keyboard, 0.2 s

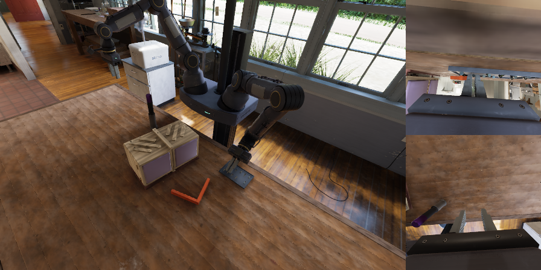R -472 434 993, 0 100 0, -76 0 65, 36. L 163 707 563, -55 50 -67, 76 -1 -64, 6. Base. Camera 725, 3 65 76, 100 -5 0

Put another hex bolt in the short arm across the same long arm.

L> a6 r20 w1 k2 e2 l4 x6
